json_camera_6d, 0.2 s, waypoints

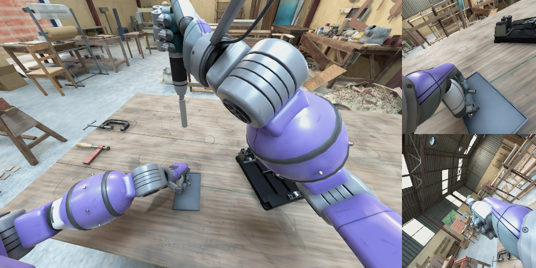R -104 -184 211, -97 -22 4, 20 -75 63, 0, tips 54 100 78, 22 35 61, 5 32 59, -11 29 55. L -60 200 542, 20 76 62, -25 65 -72, 4, tips 17 -33 106, 18 -62 108, 6 -43 74, -10 -40 66. Base. Head 10 42. Camera 515, 0 -74 -67
{"right": {"position": [-0.104, -0.184, 0.211], "rotation": [0.113, -0.618, -0.778, 0.197, -0.753, 0.628], "gripper": 0.000, "thumb": [0.054, 0.100, 0.078], "index": [0.022, 0.035, 0.061], "middle": [0.005, 0.032, 0.059], "ring": [-0.011, 0.029, 0.055]}, "left": {"position": [-0.060, 0.200, 0.542], "rotation": [0.946, 0.012, -0.323, -0.253, 0.650, -0.716], "gripper": 0.004, "thumb": [0.017, -0.033, 0.106], "index": [0.018, -0.062, 0.108], "middle": [0.006, -0.043, 0.074], "ring": [-0.010, -0.040, 0.066]}, "base": [0.000, 0.000, 0.000], "head": [0.178, 0.734]}

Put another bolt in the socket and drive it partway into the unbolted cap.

{"right": {"position": [-0.104, -0.184, 0.211], "rotation": [0.108, -0.619, -0.778, 0.196, -0.754, 0.627], "gripper": 0.000, "thumb": [0.054, 0.100, 0.078], "index": [0.022, 0.038, 0.060], "middle": [0.005, 0.036, 0.056], "ring": [-0.011, 0.032, 0.051]}, "left": {"position": [-0.060, 0.200, 0.543], "rotation": [0.946, 0.012, -0.323, -0.253, 0.650, -0.716], "gripper": 0.005, "thumb": [0.018, -0.033, 0.106], "index": [0.018, -0.063, 0.108], "middle": [0.006, -0.043, 0.073], "ring": [-0.010, -0.041, 0.066]}, "base": [0.000, 0.000, 0.000], "head": [0.177, 0.734]}
